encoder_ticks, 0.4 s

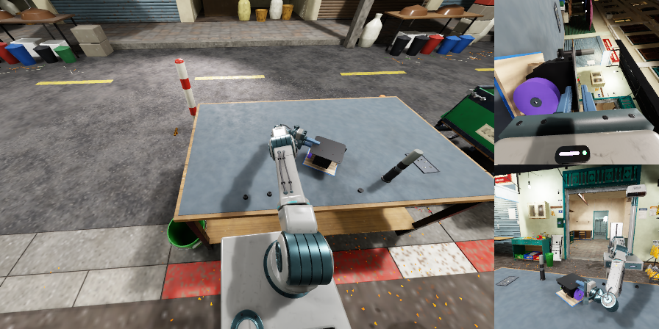R joints 5 87 -16 41 -60 104 -143, 607 -304 108, -57 -82 1, 1 1 100, 18. Torso joints 506. Base. Camera -1 142 752, 62 -6 -78, -10 -99 0
2102,3035,1868,2511,1362,3234,418,18,506,0,0,2048

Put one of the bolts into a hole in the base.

2098,3050,1867,2477,1363,3251,403,18,506,0,0,2048
